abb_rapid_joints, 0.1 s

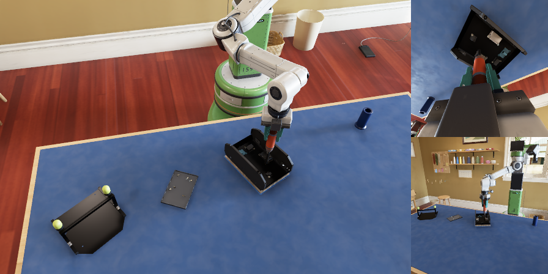R joints 66 66 -89 99 67 -95 52, 831 -209 940, -1 1 -100, -36 -93 0, 30. Torso joints 504. Base. Camera 1539 -594 1819, -64 13 -75, 20 98 0
MoveAbsJ [66.4,66.0,-89.0,98.7,66.8,-94.7,52.1], vmax, fine, tool0;
g_MoveTo 30.3;
Set_torso [504.1];
Set_base [0.0,0.0,0.0];

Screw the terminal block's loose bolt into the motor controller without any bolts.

MoveAbsJ [66.4,66.0,-89.0,98.7,66.7,-94.7,52.2], vmax, fine, tool0;
g_MoveTo 0.0;
